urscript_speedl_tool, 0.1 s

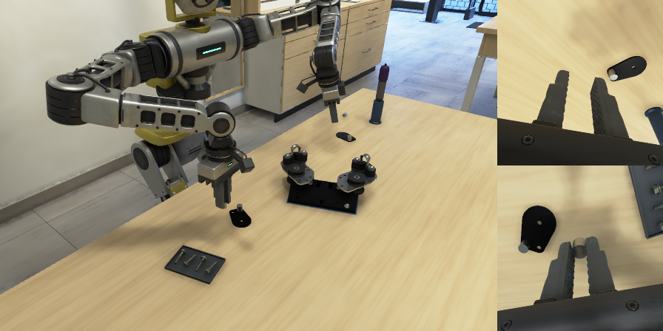R -61 537 740, 1 100 0, -55 0 -83, 14. L 278 504 1158, 26 96 11, 8 -13 99, 24. Base. Camera 638, 0 51 86, 100 0 0

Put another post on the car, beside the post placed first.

speedl(in_tool([0.083, -0.212, -0.017, -0.01, -0.02, 0.19]), a=5) # right
rq_move(255) # right
speedl(in_tool([-0.025, 0.227, 0.054, -0.20, -0.18, -0.65]), a=5) # left
rq_move(199) # left
set_base([0.000, 0.000, 0.00])
